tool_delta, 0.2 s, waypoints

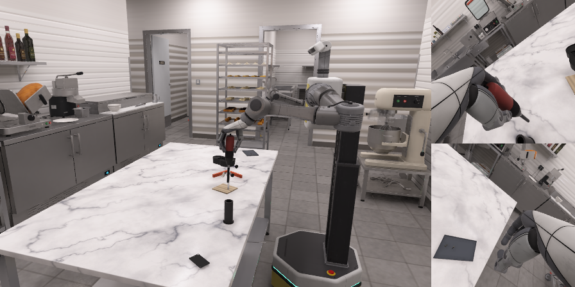R 345 394 2383, 0 100 0, -98 0 22, 3, tips 17 37 122, 19 65 123, 7 47 80, -11 43 72. L 67 349 1278, -6 100 2, 96 6 -25, 28, tips 16 -32 133, 25 -77 135, 7 -75 135, -11 -72 131. Base. Camera 1424, 0 24 97, 100 0 0

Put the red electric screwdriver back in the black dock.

R500500500500500500501t500499500i500500500m500500500r500500500 L463510515499499472485t504462482i497530489m500511496 B500500500
